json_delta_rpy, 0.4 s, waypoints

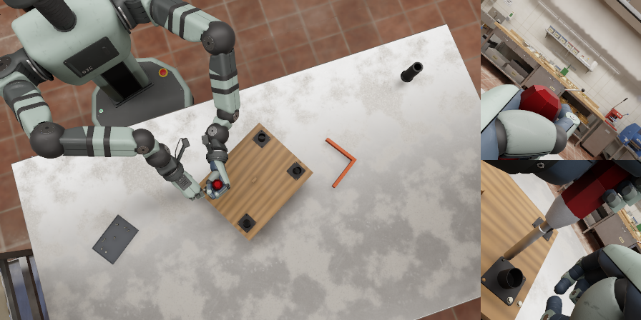R 622 44 190, 16 3 -99, 98 14 17, 0, tips 15 31 91, 15 48 92, 5 36 62, -8 34 56. L 674 59 305, 34 -94 10, -94 -34 -6, 0, tips 31 -55 85, 16 -29 61, 5 -28 60, -7 -25 56. Base. Camera 778 109 1418, -13 8 -99, 55 84 0

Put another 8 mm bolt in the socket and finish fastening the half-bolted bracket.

{"right": {"position": {"x": -0.1, "y": -0.1, "z": 0.1}, "thumb": {"thumb_x": 0.1, "thumb_y": 0.4, "thumb_z": -0.1}, "index": {"index_x": 0.3, "index_y": -0.5, "index_z": -0.1}, "middle": {"middle_x": -0.3, "middle_y": 0.0, "middle_z": -0.7}, "ring": {"ring_x": 0.0, "ring_y": 0.0, "ring_z": 0.1}}, "left": {"position": {"x": 0.1, "y": 0.8, "z": -3.9}, "rotation": {"roll": 0.3, "pitch": 0.0, "yaw": 0.0}, "thumb": {"thumb_x": -2.1, "thumb_y": -6.7, "thumb_z": -4.3}, "index": {"index_x": 1.0, "index_y": -8.0, "index_z": -16.0}, "middle": {"middle_x": -0.5, "middle_y": -10.0, "middle_z": -11.0}, "ring": {"ring_x": -0.9, "ring_y": -10.0, "ring_z": -12.9}}, "base": {"forward": 0.1, "left": 0.2, "turn_left": 0.0}}
